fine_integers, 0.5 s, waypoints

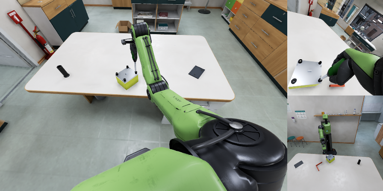R 695 -199 1011, 0 -1 -100, 99 -10 0, 28, tips 15 24 124, 24 67 125, 6 67 125, -10 43 56. Base. Head -22 56. Camera 116 -27 1435, 52 -21 -83, -38 -93 0
69493,-19889,101093,23282,20965,-109,2810,1546,2376,12420,2407,6712,12523,621,6661,12495,-995,4280,5559,0,0,0,-3855,9772

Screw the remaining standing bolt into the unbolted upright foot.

69423,-19944,101073,23317,21002,-193,1289,1820,5680,11212,2140,4997,11946,573,5265,12014,-992,4246,5578,5,0,-1,-3847,9745
